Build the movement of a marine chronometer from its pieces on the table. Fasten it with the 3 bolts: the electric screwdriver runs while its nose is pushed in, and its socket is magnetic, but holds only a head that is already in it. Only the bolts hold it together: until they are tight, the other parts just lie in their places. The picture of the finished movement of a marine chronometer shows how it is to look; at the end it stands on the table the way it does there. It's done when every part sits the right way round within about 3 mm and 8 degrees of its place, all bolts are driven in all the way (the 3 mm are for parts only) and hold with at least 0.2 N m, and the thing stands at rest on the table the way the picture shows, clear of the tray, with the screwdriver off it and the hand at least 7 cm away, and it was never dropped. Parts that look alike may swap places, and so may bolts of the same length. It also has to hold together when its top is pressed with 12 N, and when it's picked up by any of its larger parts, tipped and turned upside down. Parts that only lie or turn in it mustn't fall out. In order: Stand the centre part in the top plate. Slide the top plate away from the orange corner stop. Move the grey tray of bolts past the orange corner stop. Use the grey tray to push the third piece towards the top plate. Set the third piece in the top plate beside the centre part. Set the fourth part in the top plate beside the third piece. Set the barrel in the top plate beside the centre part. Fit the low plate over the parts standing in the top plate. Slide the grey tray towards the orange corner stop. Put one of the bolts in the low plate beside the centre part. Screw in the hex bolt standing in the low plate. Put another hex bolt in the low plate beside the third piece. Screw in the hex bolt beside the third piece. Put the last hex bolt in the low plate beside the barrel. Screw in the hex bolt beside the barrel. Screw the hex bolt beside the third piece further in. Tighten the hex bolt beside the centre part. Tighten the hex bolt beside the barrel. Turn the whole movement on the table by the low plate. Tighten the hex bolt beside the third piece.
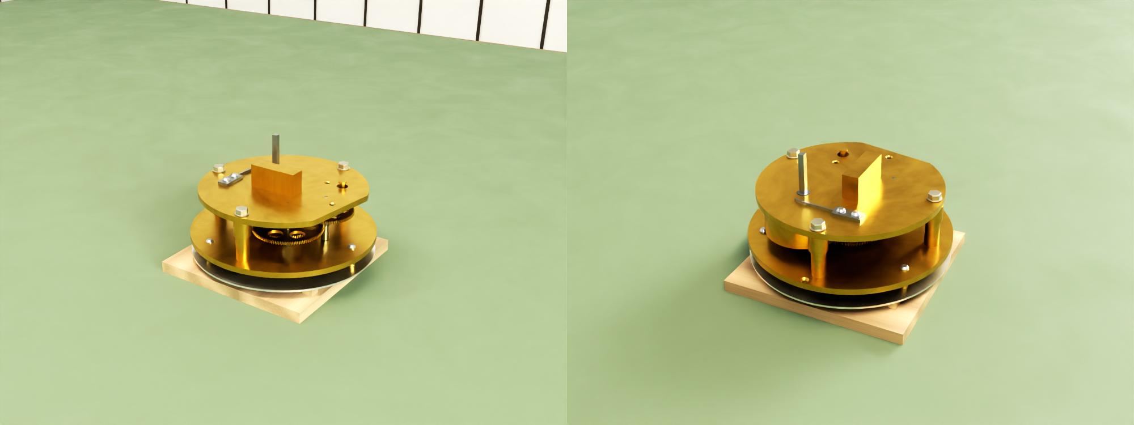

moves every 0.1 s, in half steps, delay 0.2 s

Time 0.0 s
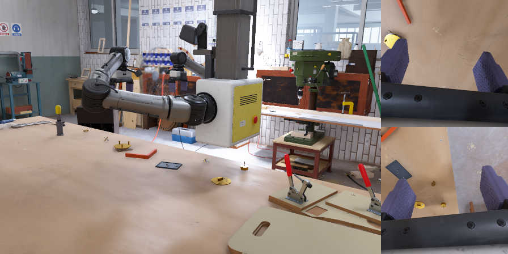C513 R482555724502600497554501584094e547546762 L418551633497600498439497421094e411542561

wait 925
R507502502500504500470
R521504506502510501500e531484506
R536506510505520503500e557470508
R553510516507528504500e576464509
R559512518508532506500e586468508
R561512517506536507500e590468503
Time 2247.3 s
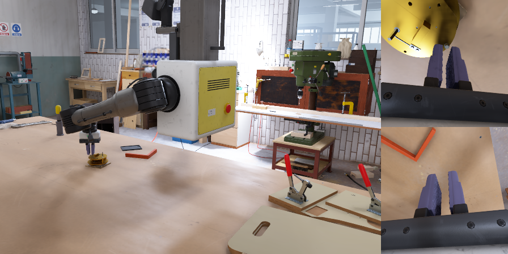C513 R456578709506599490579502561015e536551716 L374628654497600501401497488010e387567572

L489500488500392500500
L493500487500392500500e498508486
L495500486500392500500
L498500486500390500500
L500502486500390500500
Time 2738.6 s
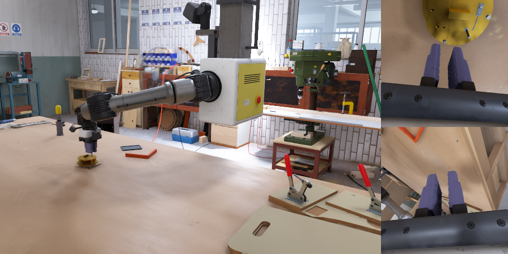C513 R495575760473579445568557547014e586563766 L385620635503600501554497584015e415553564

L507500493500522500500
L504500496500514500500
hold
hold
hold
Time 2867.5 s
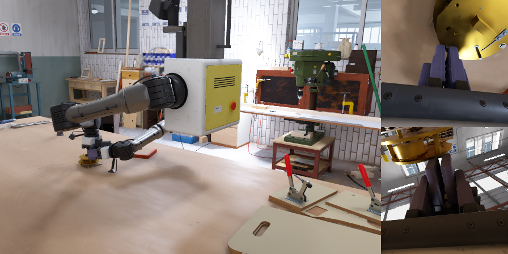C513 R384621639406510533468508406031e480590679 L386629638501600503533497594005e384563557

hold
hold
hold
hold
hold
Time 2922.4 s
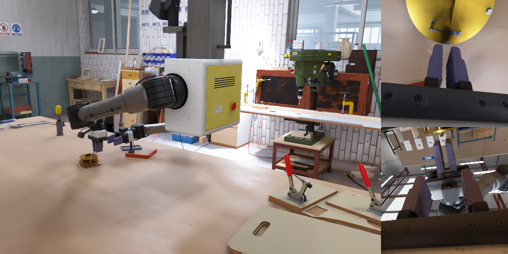C513 R396617674432511428573508432046e508594699 L384626660498600503429497571010e391564577

L497506500
L499504499
hold
L500502500500500500497
hold
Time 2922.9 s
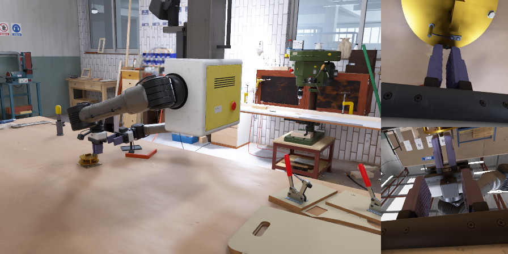C513 R396617674432511428573508432046e508594699 L384629660498600503430497571010e392566577

L500500500500500500507
L500500500
L500500500500500500497
hold
hold
hold
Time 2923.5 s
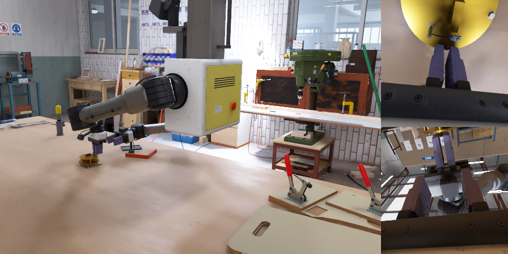C513 R396617674432511428573508432046e508594699 L384629660498600503430497571007e392566578

hold
hold
L500500500500500500507
hold
hold
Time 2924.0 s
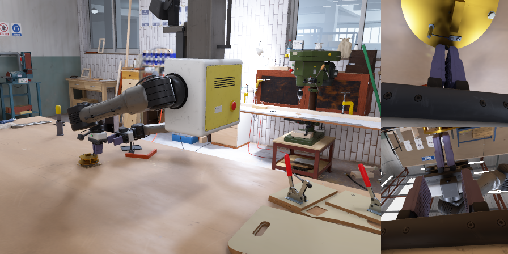C513 R396617674432511428573508432046e508594699 L384629660498600503430497572005e392566578

hold
hold
hold
hold
hold
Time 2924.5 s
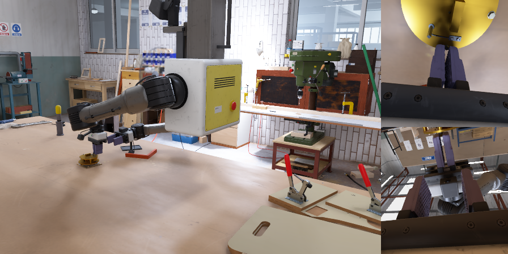C513 R396617674432511428573508432046e508594699 L384629660498600503430497572005e392566577

hold
hold
hold
hold
hold
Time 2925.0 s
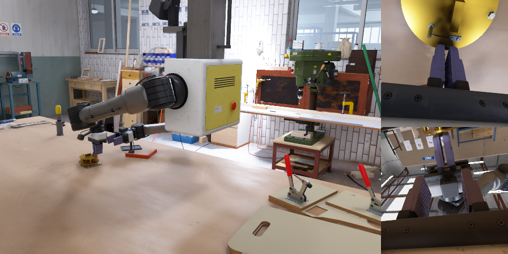C513 R396617674432511428573508432046e508594699 L384629660498600503430497572005e392566577

hold
hold
hold
hold
hold
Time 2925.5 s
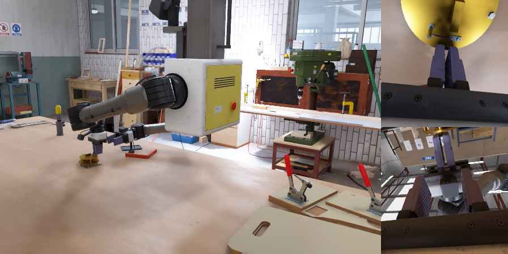C513 R396617674432511428573508432046e508594699 L384629660498600503430497572005e392566577

hold
hold
hold
hold
hold
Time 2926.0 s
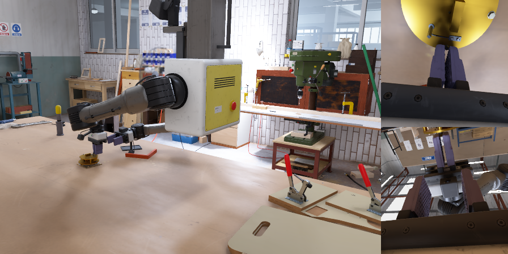C513 R396617674432511428573508432046e508594699 L384629660498600503430497572005e392566577

hold
hold
hold
hold
hold
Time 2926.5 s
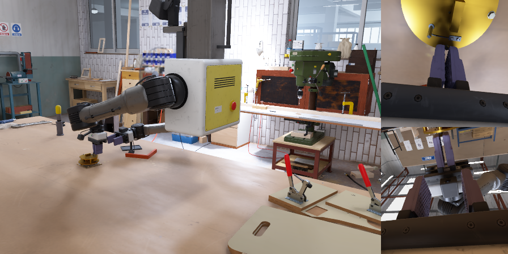C513 R396617674432511428573508432046e508594699 L384629660498600503430497572005e392566577

hold
hold
hold
hold
hold
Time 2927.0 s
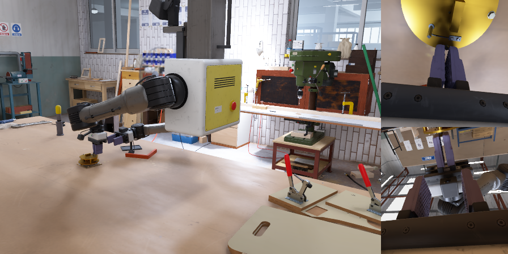C513 R396617674432511428573508432046e508594699 L384629660498600503430497572005e392566577

hold
hold
R497502497 L500500500500500500490
R486504485500502500500 L500502500
R475508474 L500506500
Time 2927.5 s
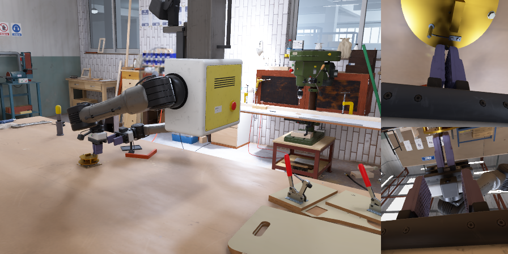C513 R396617674432511428573508432046e508594699 L384629660498600503430497572005e392566577

R469512466500504500500 L500508500
R469512466 L500512500
R476510471500504500500 L500514500
R481506477 L500514500
R485504481 L500518500
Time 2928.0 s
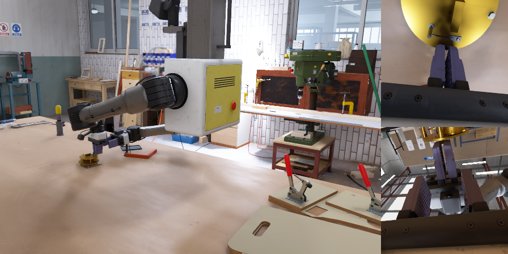C513 R390620667430510429571508431046e503596694 L384629660498600503430497571005e392566578

R488502484 L500520500
R489500485
R489500488
R489500488
R488498487
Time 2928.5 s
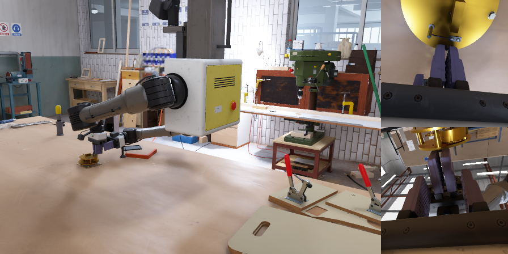C513 R386621662429510430571508430046e499597691 L384629660498600502430497571005e392566578

R488498487
R489500491
R495500494
hold
hold
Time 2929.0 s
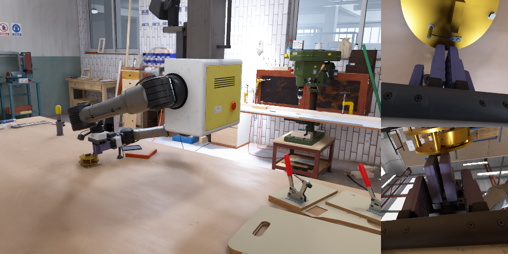C513 R383621659429510430571508430046e496597688 L384629660498600502430497571005e392566578

R501500501
hold
hold
hold
hold
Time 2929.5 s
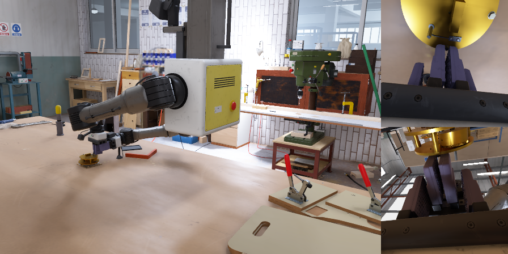C513 R382621658429510430571508430046e496597688 L384629660498600502430497571005e392566578

hold
hold
hold
hold
hold
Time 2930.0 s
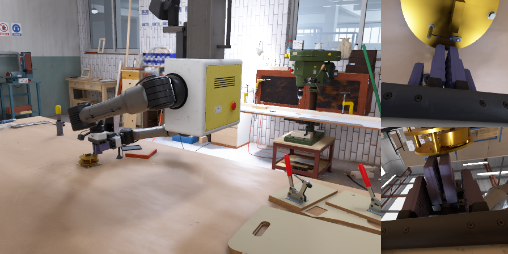C513 R382621658429510430571508430046e496597688 L384629660498600502430497571005e392566578

hold
hold
hold
hold
hold
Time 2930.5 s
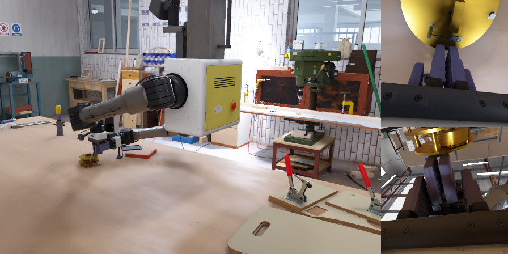C513 R382621658429510430571508430046e496597688 L384629660498600502430497571005e392566578

hold
hold
hold
hold
hold
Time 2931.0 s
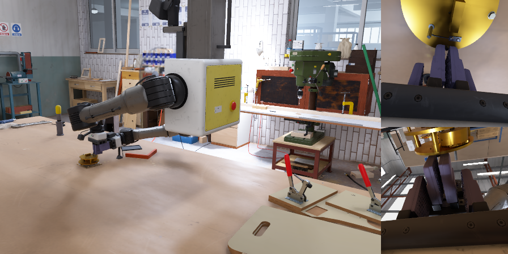C513 R382621658429510430571508430046e496597688 L384629660498600502430497571005e392566578

hold
hold
hold
hold
hold
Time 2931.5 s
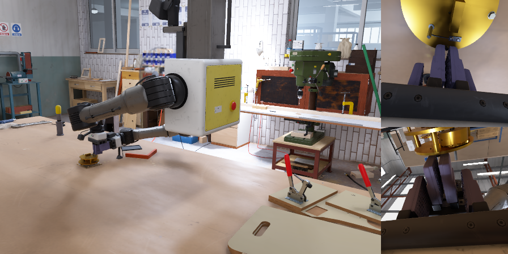C513 R382621658429510430571508430046e496597688 L384629660498600502430497571005e392566578

L500522500
L500524500
L500526500
L500530500
hold
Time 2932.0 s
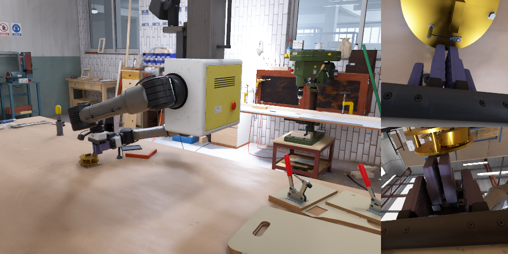C513 R382621658429510430571508430046e496597688 L384629660498600502430497571005e392566578

L501532499
hold
hold
R501500501
hold
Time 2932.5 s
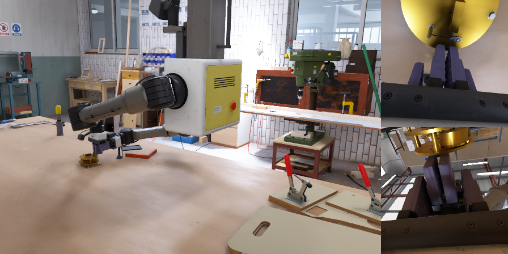C513 R382621658429510430571508430046e496597688 L384629660498600502430497571005e392566578

hold
hold
hold
hold
hold
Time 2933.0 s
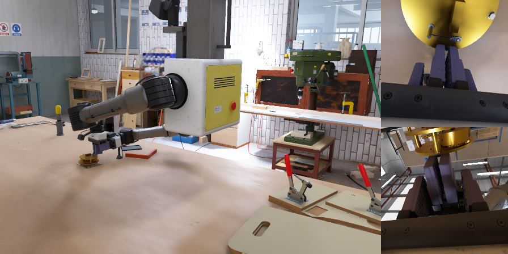C513 R382621658429510430571508430046e496597688 L384629660498600502430497571005e392566578

hold
hold
hold
hold
L501534499
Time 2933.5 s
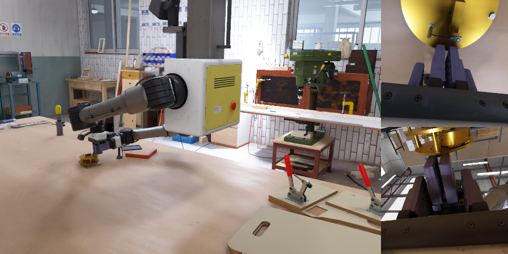C513 R382621658429510430571508430046e496597688 L384629660498600502430497571005e392566578

hold
hold
hold
hold
hold
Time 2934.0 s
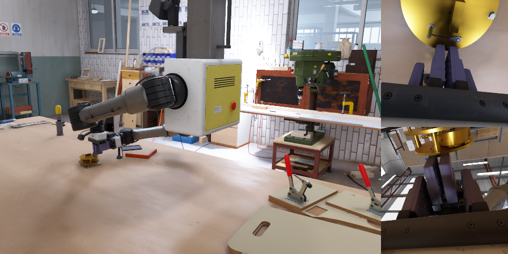C513 R382621658429510430571508430046e496597688 L384629660498600502430497571005e392566578

hold
hold
hold
hold
hold
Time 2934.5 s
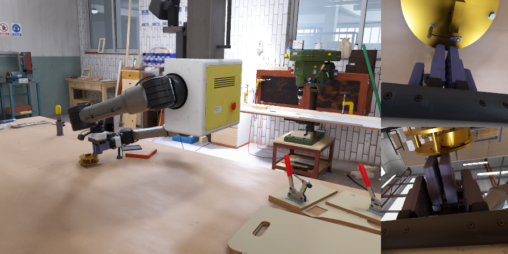C513 R382621658429510430571508430046e496597688 L384629660498600502430497571005e392566578

hold
R503500500500500500460
R503500500500500500460
R501500501500500500460
hold
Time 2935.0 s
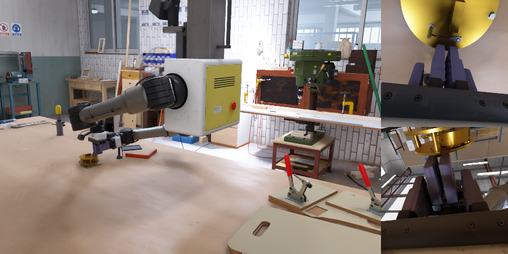C513 R382621658429510430571508430046e496597688 L384629660497600502430497571005e392566578

hold
R503500500501500499461
hold
hold
hold
